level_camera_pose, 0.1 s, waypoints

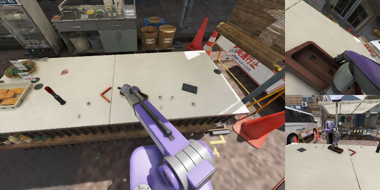R -84 856 634, 0 100 0, 48 0 87, 93, tips 15 -9 122, 21 104 119, 4 101 123, -13 104 119, -28 96 101. Base. Head -5 54. Camera 1653, 0 81 59, 100 0 0
R479714409500600500548500587093t500500500i500500500m500500500r500500500l500500500 B500500500 E500500

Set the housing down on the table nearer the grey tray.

R479711409500600500548500587082t501542499i500479504m501487500r500498501l500499500
